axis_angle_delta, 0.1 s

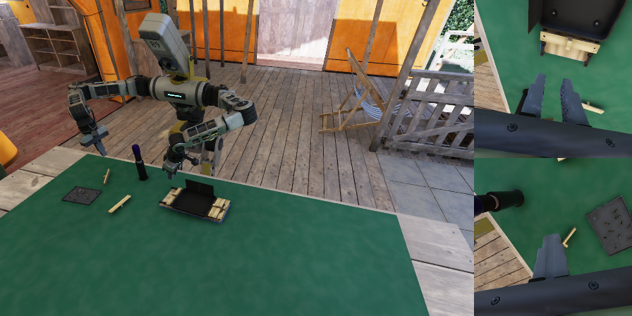R 443 -206 202, -8 14 -99, 96 -26 -11, 0. L 423 127 150, -12 -32 -94, 99 -8 -10, 22. Base. Camera 1143 638 852, -78 -23 -59, -30 95 2

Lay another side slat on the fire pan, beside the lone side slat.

right position: 0.0 -0.8 -1.7; rotation: -0.20 0.08 -0.98 3.7
base: 0.0 0.0 0.0
